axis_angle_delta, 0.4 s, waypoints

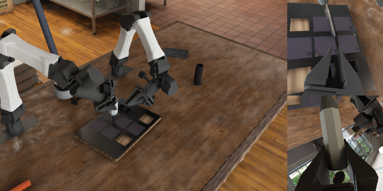R 401 -58 186, 32 78 -54, -67 59 46, 34. L 351 77 89, -15 -85 -50, -98 17 0, 12. Camera 1034 -653 883, -51 62 -60, 75 66 4

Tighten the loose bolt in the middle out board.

right position: 0.2 -0.4 1.2; rotation: 0.30 0.87 -0.39 0.8; gripper: 2.4
left position: 0.0 0.0 0.0
